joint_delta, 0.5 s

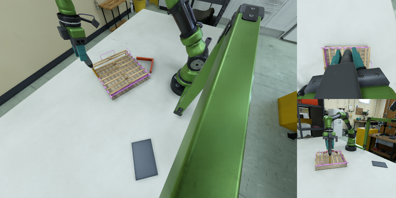R joints -12 34 15 68 -17 79 -75, 485 249 214, 7 29 -95, 97 -26 0, 34. Camera 12 444 528, 23 -41 -88, -87 -49 0

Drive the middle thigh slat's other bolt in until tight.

R505503508485493524465466
